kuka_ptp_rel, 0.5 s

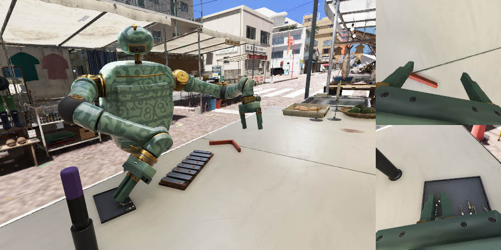R joints 94 22 -109 82 108 -138 18, 567 -274 33, 11 -76 -64, -99 -14 0, 13. L joints 48 67 -29 108 106 -113 -35, 504 412 103, 21 0 -98, 96 -18 20, 105. Torso joints 226. Base. Camera 1112 -370 374, -81 53 -25, 56 83 -5

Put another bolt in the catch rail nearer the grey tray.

R: PTP_REL {A1 -0.86, A2 -0.51, A3 0.27, A4 -1.09, A5 -1.06, A6 0.59, A7 -0.64}
